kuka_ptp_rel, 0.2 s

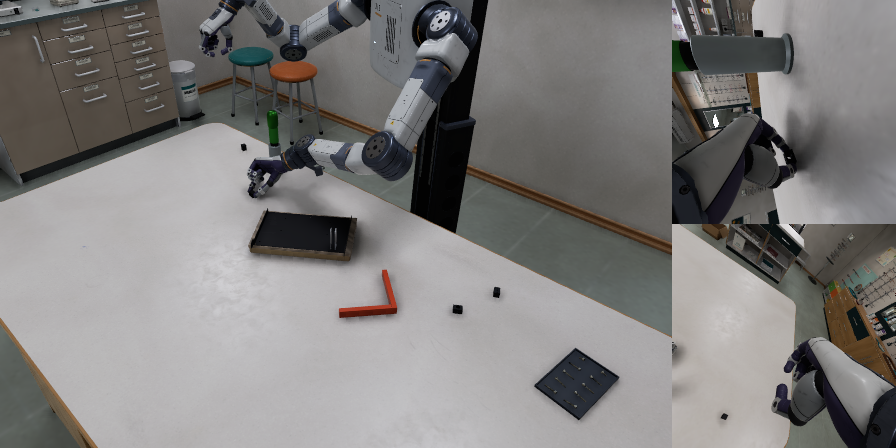R joints 41 41 -11 113 48 -103 17, 549 -300 340, 0 0 -100, 99 17 0, 9, tips 17 30 106, 18 65 108, 6 44 74, -10 40 66, -21 39 59. L joints 43 22 -91 90 -17 -44 18, 547 -17 15, 74 20 -64, -26 96 0, 9, tips 15 -29 125, 16 -63 126, 7 -44 74, -10 -40 66, -21 -39 60. Torso joints 750. Base. Camera 840 1300 856, -32 -74 -59, -92 39 0

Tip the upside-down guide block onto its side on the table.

R: GRIP(9.5)
L: GRIP(0.0)
L: SET_thumb({thumb_x 1.0, thumb_y -8.4, thumb_z -1.6})
L: SET_index({index_x 1.4, index_y 7.8, index_z -2.5})
L: SET_middle({middle_x 0.1, middle_y 0.0, middle_z -3.7})
L: SET_ring({ring_x 0.0, ring_y 0.0, ring_z -3.6})
L: SET_little({little_x -0.2, little_y -0.7, little_z -2.7})
